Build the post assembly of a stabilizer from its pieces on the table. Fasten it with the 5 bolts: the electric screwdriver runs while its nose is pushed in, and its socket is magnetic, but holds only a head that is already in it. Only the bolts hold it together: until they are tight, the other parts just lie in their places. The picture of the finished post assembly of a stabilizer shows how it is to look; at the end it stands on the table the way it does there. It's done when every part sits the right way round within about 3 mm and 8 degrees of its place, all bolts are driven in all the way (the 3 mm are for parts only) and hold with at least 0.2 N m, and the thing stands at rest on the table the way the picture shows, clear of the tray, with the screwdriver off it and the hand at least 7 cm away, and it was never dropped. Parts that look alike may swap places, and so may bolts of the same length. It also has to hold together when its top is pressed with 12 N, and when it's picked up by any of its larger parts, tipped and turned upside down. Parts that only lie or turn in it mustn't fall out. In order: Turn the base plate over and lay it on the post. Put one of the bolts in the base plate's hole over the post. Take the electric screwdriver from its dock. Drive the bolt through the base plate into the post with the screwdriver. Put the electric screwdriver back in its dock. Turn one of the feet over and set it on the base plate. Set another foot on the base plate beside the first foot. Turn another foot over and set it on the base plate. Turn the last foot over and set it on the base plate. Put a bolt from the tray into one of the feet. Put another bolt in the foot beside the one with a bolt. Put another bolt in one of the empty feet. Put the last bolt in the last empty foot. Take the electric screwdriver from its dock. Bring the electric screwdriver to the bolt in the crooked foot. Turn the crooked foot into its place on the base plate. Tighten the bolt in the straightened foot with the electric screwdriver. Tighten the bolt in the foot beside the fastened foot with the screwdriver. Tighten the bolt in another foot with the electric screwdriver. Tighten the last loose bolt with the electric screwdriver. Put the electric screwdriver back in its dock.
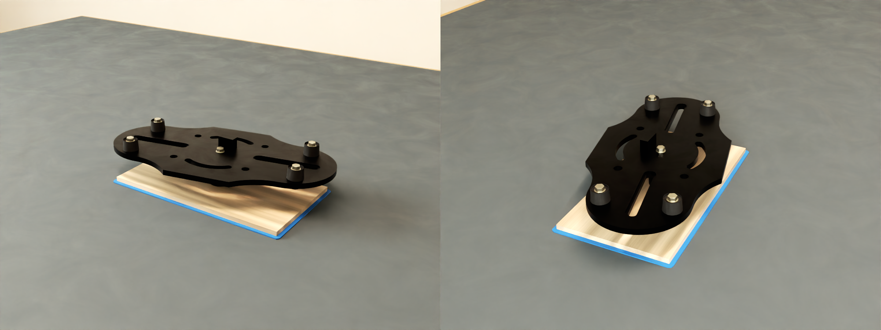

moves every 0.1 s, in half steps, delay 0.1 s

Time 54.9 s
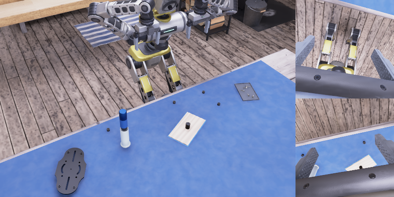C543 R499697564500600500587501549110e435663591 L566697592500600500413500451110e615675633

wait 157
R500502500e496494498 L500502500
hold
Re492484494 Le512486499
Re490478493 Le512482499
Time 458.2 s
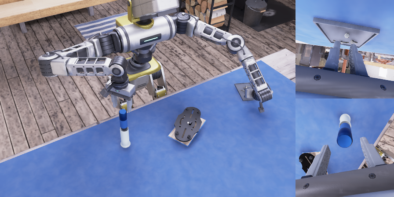C543 R472711466501600500411501545058e402666483 L642765552498560580400500497015e609693559

L501516498500482500500
L498516499500488500500
L500516500
L500510500
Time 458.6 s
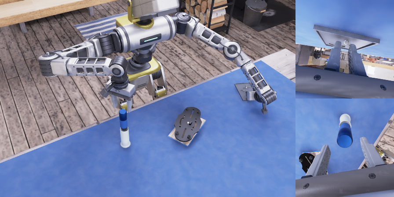C543 R472711466501600500411501545058e402666483 L642769552492560579401500490015e605700555

hold
hold
L502502501500500500485
hold
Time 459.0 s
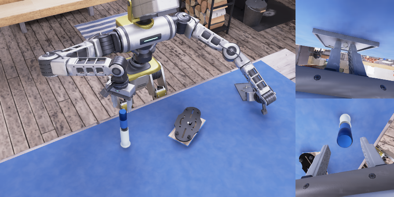C543 R472711466501600500411501545058e402666483 L642769552492560579401500490008e605701555

hold
L500502500
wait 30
L500496500
L500484500
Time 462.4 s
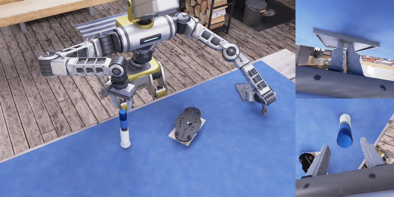C543 R472711466501600500411501545058e402666483 L642769552492560579401500490008e605700555

L495470493497502501500
L484456484491508500500
L470450472487516500500
L451450460479524500500
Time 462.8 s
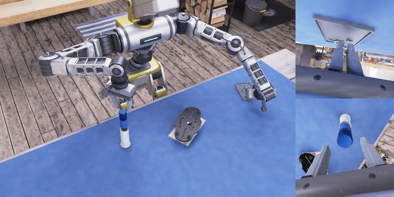C543 R472711466501600500411501545058e402666483 L639761549497565576400500496008e611688561

L435456448474532502500
L426458439471536503500
L422462435469538506500e504452518
Re502502501 L418470433467540510500
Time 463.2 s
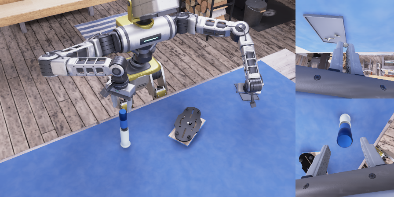C543 R472711466501600500411501545058e402667483 L624752536514579559402500522008e614676568

L416476432468542512500
L416480429469542515500
L416486429470542518500
L418490428471542520500
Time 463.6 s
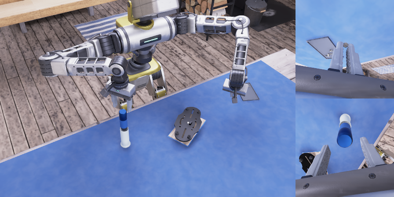C543 R472711466501600500411501545058e402667483 L606747521520592534414500551008e613671568

L420494429472544521500
L420498429473544524500e493500483
L420500429474542527500
L421500427476542528500
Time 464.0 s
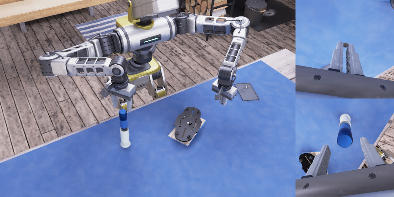C543 R472711466501600500411501545058e402666483 L589746506510599510435499576008e612671564

L426502428479542530500
L425504425481544531500e485520465
Re501502498 L425506425483544532500
L425506425486542534500
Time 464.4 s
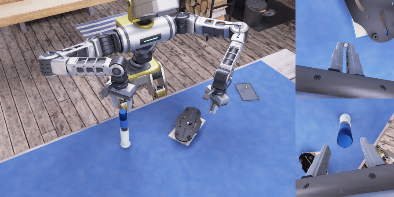C543 R472711466501600500411501545058e402666483 L573746490489599496462500593008e609676556

L424508427490542535500
L423508424493542535500
L426512428493542533500e442542432
L435518435497536530500
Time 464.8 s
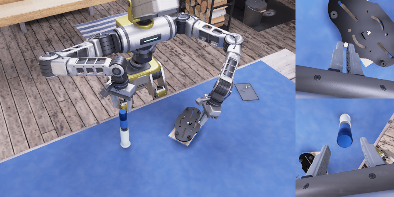C543 R472711466501600500411501545058e402667483 L557748474463593498493499600008e599685543

L448522449498528524500
L468526471500516513500
L486522488500508504500
L499514497
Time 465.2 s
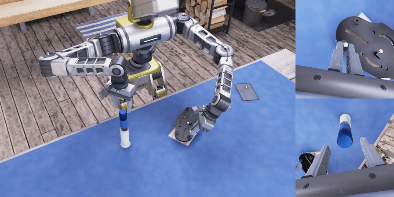C543 R472711466501600500411501545058e402667483 L549753467453588504507500600008e589692535

hold
hold
hold
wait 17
L497506501502500501500
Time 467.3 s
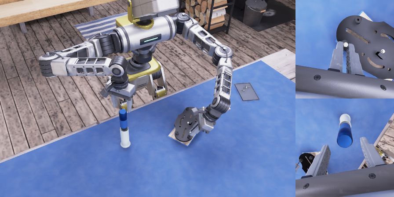C543 R472711466501600500411501545058e402667483 L549753467453588504508500600008e588693535

L495510502506500501500
L495512502
L496510500503500499500
hold
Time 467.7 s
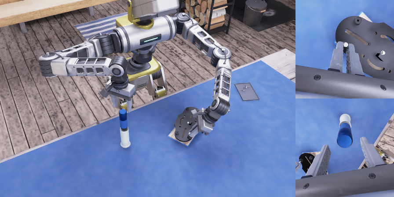C543 R472711466501600500411501545058e402667483 L548756467453588506508497600008e586694534

L500504500
hold
L501504503
hold
